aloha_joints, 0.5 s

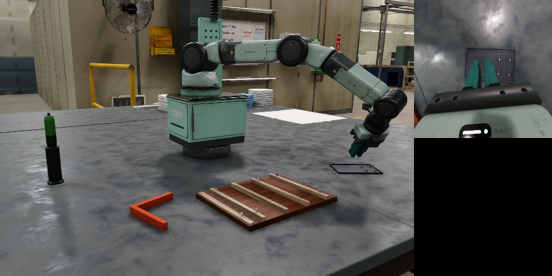R joints -29 81 0 43 25 83 38, 450 327 68, -56 18 -81, 32 95 -1, 13. Camera 1164 -663 371, -85 48 -22, 50 87 0
[-0.503, 1.412, 0.003, 0.758, 0.444, 1.442, 0.667, 0.14]

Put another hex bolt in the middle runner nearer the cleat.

[-0.519, 1.613, 0.058, 0.475, 0.539, 1.484, 0.848, 0.14]
